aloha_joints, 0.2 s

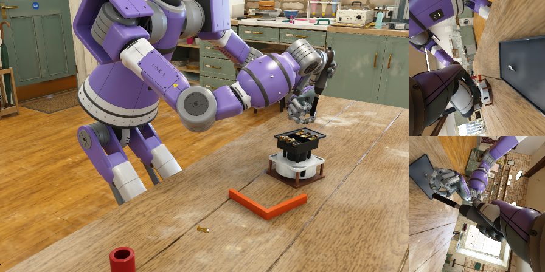R joints 81 3 -46 85 83 -54 -110, 538 220 994, 60 70 -39, -74 67 8, 0, tips 64 97 79, 21 34 79, 6 30 68, -11 29 66. L joints 35 55 -13 96 124 -71 -154, 458 214 839, 65 -60 -46, 66 75 -6, 0, tips 18 -40 106, 19 -53 107, 7 -45 63, -11 -43 56. Torso joints 380. Base. Camera 883 -948 1254, -53 77 -36, 82 57 0
[0.615, 0.957, -0.221, 1.679, 2.170, -1.238, -2.689, 0.00, 0.018, -0.040, 0.106, 0.019, -0.053, 0.107, 0.007, -0.045, 0.063, -0.011, -0.043, 0.056, 1.419, 0.047, -0.807, 1.485, 1.454, -0.948, -1.914, 0.00, 0.064, 0.097, 0.079, 0.021, 0.034, 0.079, 0.006, 0.030, 0.068, -0.011, 0.029, 0.066, 0.380, 0.000, 0.000, 0.000]

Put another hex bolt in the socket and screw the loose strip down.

[0.705, 0.898, -0.251, 1.632, 2.167, -1.289, -2.718, 0.00, 0.022, -0.059, 0.094, 0.023, -0.037, 0.094, 0.007, -0.045, 0.063, -0.011, -0.043, 0.056, 1.421, 0.047, -0.807, 1.486, 1.453, -0.951, -1.908, 0.00, 0.064, 0.096, 0.080, 0.021, 0.034, 0.076, 0.006, 0.032, 0.065, -0.011, 0.031, 0.062, 0.381, 0.000, 0.000, 0.000]
